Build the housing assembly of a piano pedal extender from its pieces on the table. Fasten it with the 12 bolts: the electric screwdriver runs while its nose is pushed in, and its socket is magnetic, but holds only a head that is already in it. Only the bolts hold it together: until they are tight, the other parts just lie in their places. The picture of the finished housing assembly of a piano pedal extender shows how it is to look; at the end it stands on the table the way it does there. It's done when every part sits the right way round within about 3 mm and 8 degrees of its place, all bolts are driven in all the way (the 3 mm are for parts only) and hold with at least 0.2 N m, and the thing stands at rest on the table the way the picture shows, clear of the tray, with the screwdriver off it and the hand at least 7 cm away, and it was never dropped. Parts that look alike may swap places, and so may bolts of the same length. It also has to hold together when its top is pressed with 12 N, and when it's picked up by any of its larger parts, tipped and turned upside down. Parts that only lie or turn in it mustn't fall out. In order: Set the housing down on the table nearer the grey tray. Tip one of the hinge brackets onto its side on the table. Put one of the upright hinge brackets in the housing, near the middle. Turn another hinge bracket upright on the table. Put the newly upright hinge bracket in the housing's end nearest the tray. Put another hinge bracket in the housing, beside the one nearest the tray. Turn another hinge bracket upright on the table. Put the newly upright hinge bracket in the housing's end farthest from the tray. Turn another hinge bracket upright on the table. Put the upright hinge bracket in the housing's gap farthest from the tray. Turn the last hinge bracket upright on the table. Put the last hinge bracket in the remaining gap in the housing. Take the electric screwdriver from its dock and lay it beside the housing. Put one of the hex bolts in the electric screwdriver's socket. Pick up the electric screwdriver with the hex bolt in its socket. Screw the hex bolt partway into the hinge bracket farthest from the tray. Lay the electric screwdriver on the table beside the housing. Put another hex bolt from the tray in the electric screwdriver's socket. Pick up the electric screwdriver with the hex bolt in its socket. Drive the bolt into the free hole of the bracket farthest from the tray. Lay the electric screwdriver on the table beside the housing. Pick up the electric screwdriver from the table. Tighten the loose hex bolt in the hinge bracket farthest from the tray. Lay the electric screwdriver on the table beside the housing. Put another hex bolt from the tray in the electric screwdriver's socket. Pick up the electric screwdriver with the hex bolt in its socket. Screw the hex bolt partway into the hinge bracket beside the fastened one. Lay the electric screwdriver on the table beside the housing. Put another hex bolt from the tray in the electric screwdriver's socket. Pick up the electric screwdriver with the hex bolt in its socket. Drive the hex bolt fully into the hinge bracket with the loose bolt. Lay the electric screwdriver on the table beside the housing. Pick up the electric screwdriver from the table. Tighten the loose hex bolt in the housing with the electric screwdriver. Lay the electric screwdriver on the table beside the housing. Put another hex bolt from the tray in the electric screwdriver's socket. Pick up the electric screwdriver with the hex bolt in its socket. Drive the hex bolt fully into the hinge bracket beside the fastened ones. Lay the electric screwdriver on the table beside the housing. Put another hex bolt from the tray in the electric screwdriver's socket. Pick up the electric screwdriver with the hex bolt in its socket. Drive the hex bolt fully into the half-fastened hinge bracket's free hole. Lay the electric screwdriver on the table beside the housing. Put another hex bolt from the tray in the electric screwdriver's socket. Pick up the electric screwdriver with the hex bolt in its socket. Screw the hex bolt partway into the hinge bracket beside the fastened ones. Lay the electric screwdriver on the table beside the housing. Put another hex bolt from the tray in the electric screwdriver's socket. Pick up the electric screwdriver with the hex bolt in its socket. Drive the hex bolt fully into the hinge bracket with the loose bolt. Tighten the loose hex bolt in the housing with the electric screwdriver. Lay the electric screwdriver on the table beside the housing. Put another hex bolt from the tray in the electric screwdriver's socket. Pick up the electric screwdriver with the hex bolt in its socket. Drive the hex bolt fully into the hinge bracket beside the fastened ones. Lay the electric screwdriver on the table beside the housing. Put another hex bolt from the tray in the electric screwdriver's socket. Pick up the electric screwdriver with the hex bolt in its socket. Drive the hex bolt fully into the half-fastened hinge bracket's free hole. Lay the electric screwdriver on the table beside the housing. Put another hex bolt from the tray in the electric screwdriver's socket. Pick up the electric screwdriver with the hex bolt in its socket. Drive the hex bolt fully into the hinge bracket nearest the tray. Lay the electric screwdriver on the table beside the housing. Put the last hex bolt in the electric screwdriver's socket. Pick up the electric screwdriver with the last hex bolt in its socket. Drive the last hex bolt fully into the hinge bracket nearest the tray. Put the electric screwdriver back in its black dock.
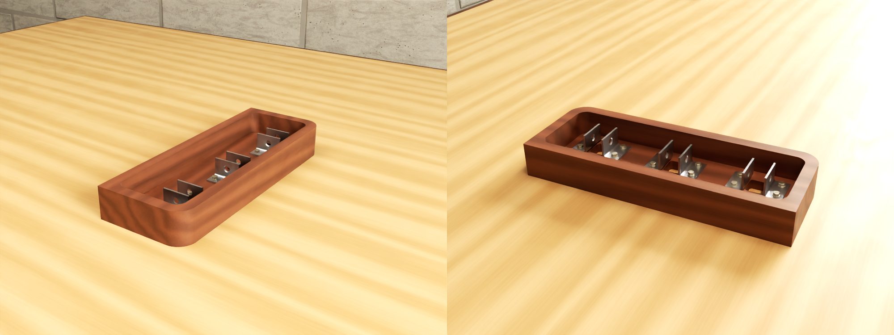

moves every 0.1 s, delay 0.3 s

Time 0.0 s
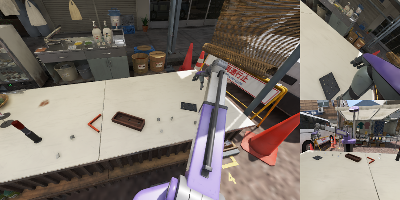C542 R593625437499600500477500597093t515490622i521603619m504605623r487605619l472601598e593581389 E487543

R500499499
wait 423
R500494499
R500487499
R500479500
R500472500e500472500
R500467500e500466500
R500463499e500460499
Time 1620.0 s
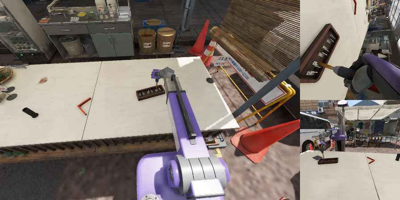C554 R514678440523573565403513520011t516534621i520561622m504560621r488557620l473559608e531633379 E495554

hold
hold
hold
hold
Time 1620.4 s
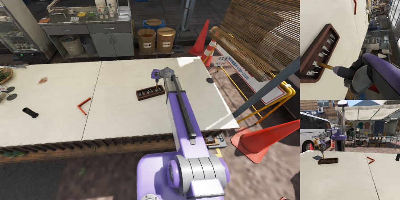C554 R514678440523573564403513520012t516534621i521562623m504560621r488557620l473559608e531633379 E495554

hold
hold
hold
hold
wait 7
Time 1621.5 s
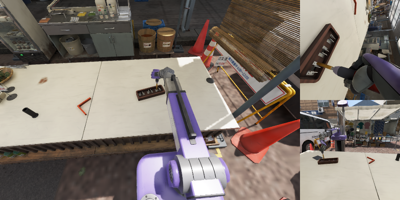C554 R514678440523573564403513520012t515534621i521562623m504560621r488557620l473559608e531633379 E495554

Rt500513496
hold
Rt501513495
hold
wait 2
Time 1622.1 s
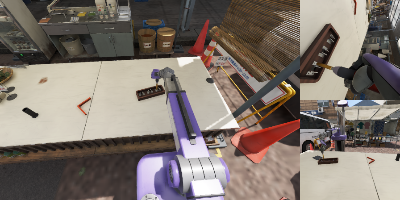C554 R514678440523573564403513520012t515534621i521562623m504560621r488557620l473559608e531633379 E495554

hold
hold
hold
hold
hold
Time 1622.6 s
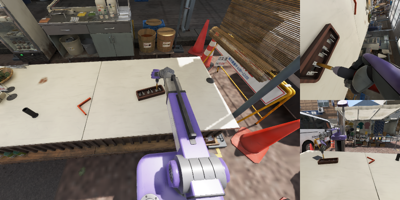C554 R514678440523573564403513520012t515534621i521562623m504560621r488557620l473559608e531633379 E495554

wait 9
Rt502513495
hold
hold
hold
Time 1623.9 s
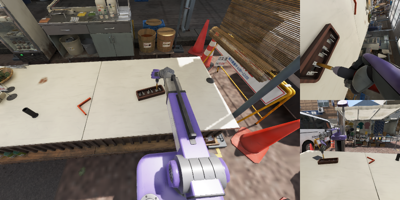C554 R514678440523573564403513520012t515534621i521562623m504560621r488557620l473559608e531633379 E495554

hold
hold
hold
hold
hold
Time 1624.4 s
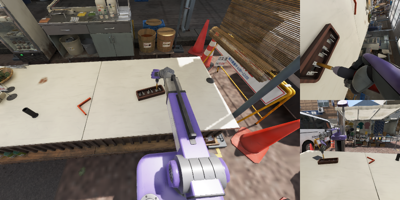C554 R514678440523573564403513520012t515534621i521562623m504560621r488557620l473559608e531633379 E495554

hold
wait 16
R501500500502500500500
R501503501505500501500
R501507501505500502500
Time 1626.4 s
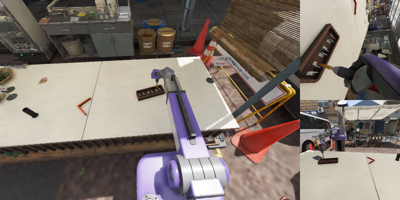C554 R514678440523573564403513520012t515534621i521562623m504560621r488557620l473559608e531633379 E495554

R501511500
R501510499
R501508498
R500505498
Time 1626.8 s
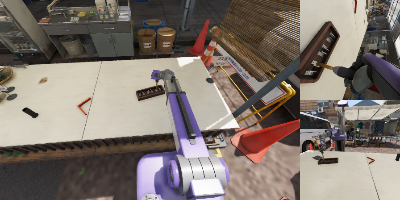C554 R514680441522570568403511521012t515534621i521562623m504560621r488557620l473559608e531635378 E495554

R500503499
hold
R501499499
hold
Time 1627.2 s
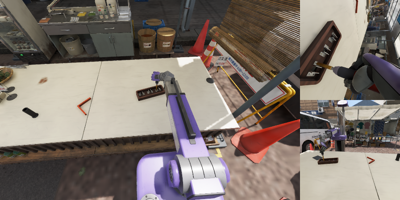C554 R514684441522570568403511521012t515534621i521562623m504560621r488557620l473559608e531639378 E495554

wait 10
Rt501514495
hold
hold
hold
hold
hold
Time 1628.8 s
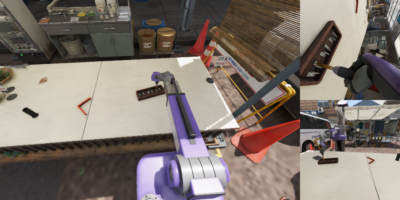C554 R514684441522570568403511521012t515534621i521562623m504560621r488557620l473559608e531639378 E495554

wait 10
Rt502514495
hold
hold
hold
hold
hold
hold
hold
Rt502513496
R501499500
hold
R501499500
hold
R500499499
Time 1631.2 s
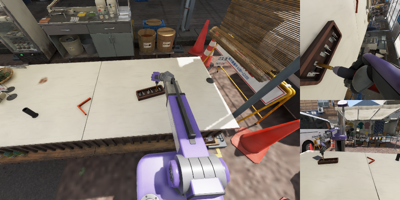C554 R514684441522570568403511521012t515534621i521562623m504560621r488557620l473559608e531639378 E495554

hold
hold
R501499499
hold
R501500499
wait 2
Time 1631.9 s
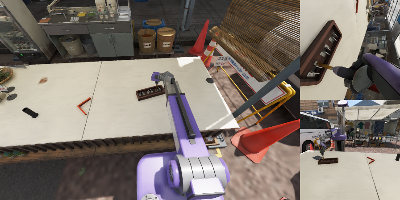C554 R514685441522570568403511521012t515534621i521562623m504560621r488557620l473559608e531640379 E495554

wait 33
R501499499
hold
hold
R501499499
hold
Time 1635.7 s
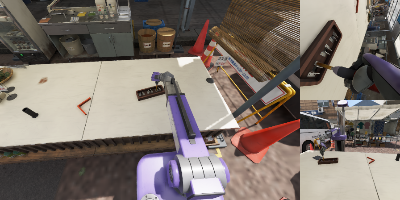C554 R514685441522570568403511521012t515534621i521562623m504560621r488557620l473559608e531640379 E495554

hold
R501499499
hold
R500500499
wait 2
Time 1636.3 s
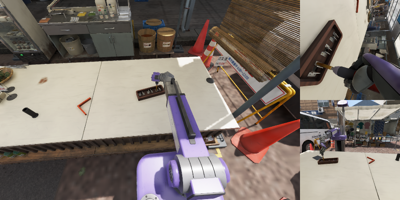C554 R514686441522570568403511521012t515534621i521562623m504560621r488557620l473559608e532641379 E495554

R501499498
hold
hold
Rt502513495
hold
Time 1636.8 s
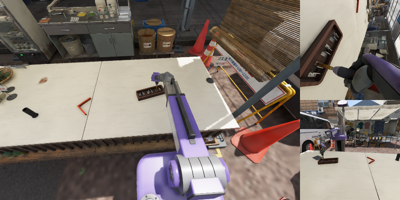C554 R514686441522570568403511521012t515534621i521562623m504560621r488557620l473559608e531641379 E495554

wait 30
Rt502518493i499488497m500499500
R501500500t504527486i499482494m500496498
R501501500t504529486i499481494m500495499
Rt505529486i499480494m500495499r500499500l500499500
R500502499
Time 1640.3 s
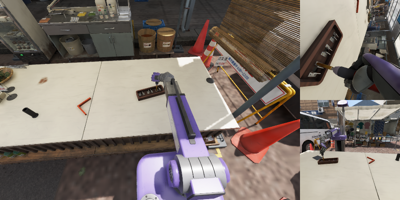C554 R514686441522570568403511521011t515535621i521561623m504559621r488557620l473559608e531641379 E495554

hold
R500502499
hold
R501502500
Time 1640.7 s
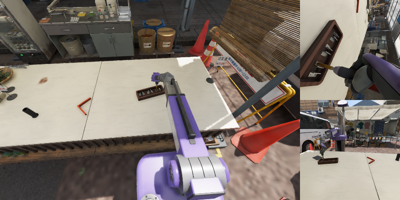C554 R514687441522570568403511521007t513536621i519561622m504554620r488556620l473558608e531641379 E495554

R501502500
hold
hold
R501502500
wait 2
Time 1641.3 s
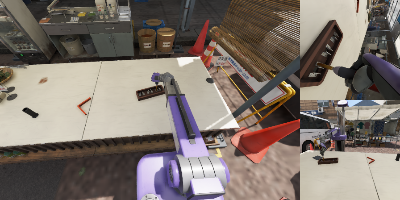C554 R514687441522570568403511521007t513536621i519561622m504554620r488556620l472558608e531642379 E495554

R500502499
hold
R500503500
R501503500
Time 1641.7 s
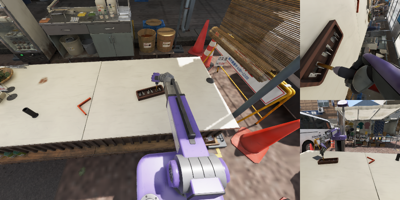C554 R514687441522570568403510521007t513536621i519561622m504554620r488556620l472558608e531642379 E495554

hold
hold
hold
R501502500
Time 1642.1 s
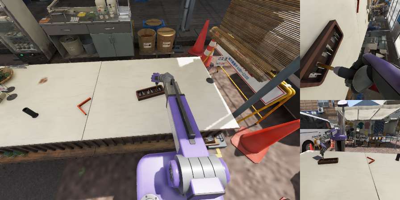C554 R514687441522570568403511521007t513536621i519561622m504554620r488556620l472558608e531642379 E495554

R501503500
hold
hold
hold
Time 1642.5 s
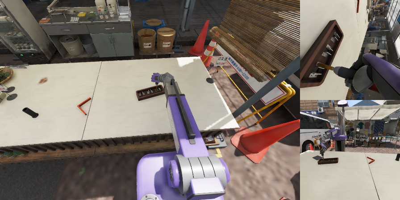C554 R514688441522570568403510521007t513536621i519561622m504554620r488556620l472558608e531642379 E495554

hold
R500503500
hold
hold
